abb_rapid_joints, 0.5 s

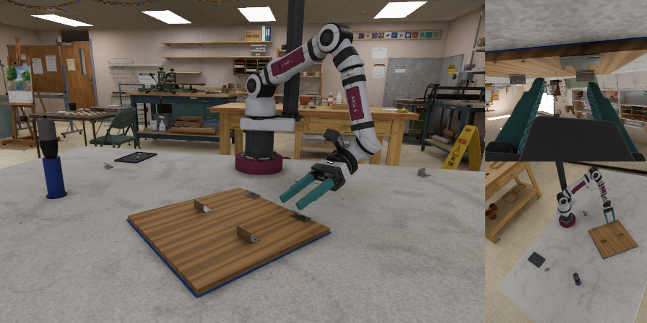R joints -50 61 101 -96 81 -35, 397 139 47, 60 -68 -43, 78 61 12, 52. Camera 1015 151 295, -95 -20 -26, -21 98 2
MoveAbsJ [-50.3,61.0,100.6,-96.3,80.9,-35.2], vmax, fine, tool0;
g_MoveTo 51.8;

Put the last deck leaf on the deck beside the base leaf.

MoveAbsJ [-36.5,53.7,97.8,-78.9,76.0,-27.0], vmax, fine, tool0;
